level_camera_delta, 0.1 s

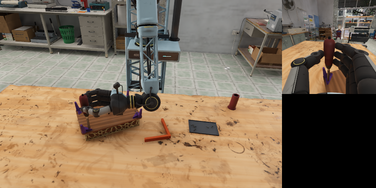R -226 498 649, -99 4 -10, -10 4 99, 29, tips 0 -27 175, 30 25 177, 0 26 177, -30 24 178. Camera 702, 1 56 83, 100 -2 0

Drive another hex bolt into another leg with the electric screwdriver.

R499500500500500500485t500519493i500490497m500489496r500490497
